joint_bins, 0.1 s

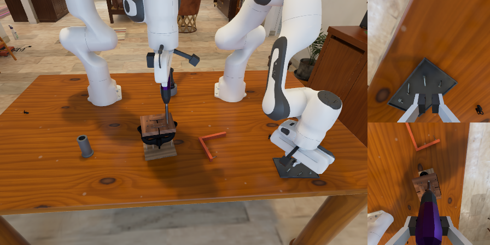R joints 1 -1 39 119 1 61 -44, 476 -8 335, 1 0 -100, 99 -10 1, 32. L joints -13 30 3 122 2 31 113, 613 448 58, -4 -5 -100, -82 -57 6, 9. Camera 1118 3 669, -78 6 -63, 7 100 1

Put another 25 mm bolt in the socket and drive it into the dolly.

128 128 128 128 128 128 128 75 136 130 120 130 134 120 126 31
